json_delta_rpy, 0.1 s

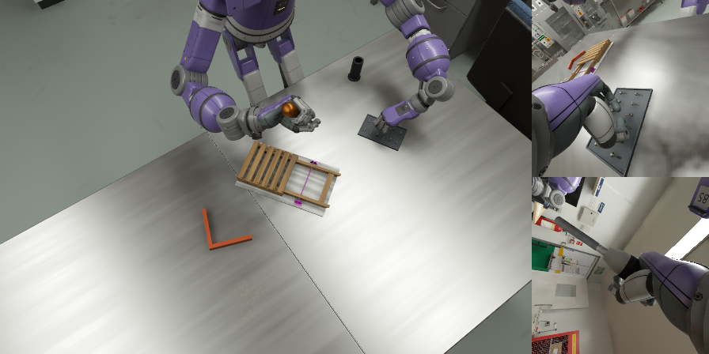R 533 -235 367, 97 25 8, -25 83 50, 0, tips 35 62 104, 20 36 69, 6 35 69, -9 32 64. L 491 131 16, -6 -6 -100, 31 95 -7, 5, tips 17 -33 106, 18 -62 108, 6 -43 74, -10 -40 66. Base. Camera 899 -590 1100, -39 22 -89, 55 84 -3

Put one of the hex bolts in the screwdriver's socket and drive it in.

{}
